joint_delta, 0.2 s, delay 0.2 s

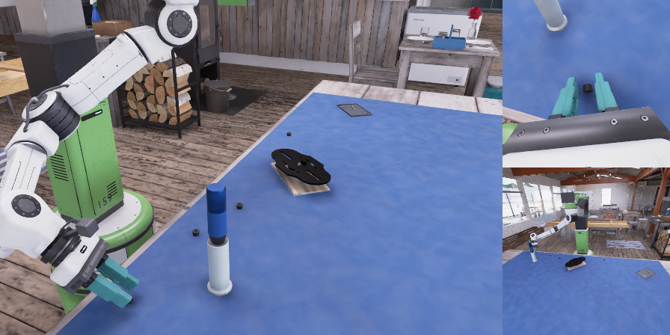R joints 125 60 -95 65 -67 69 -92, 524 -484 29, 67 27 -69, 37 -93 0, 30. Torso joints 390. Base. Camera 951 -876 557, -37 81 -46, 91 41 0

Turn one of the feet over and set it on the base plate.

R431641418601347460746500 B500500500
